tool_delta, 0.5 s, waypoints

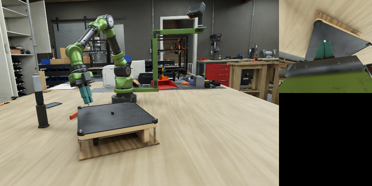R -230 179 732, 26 95 -20, 59 1 81, 6. Camera 301, -1 20 98, 100 3 0

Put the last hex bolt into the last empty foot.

R519497492501571484494
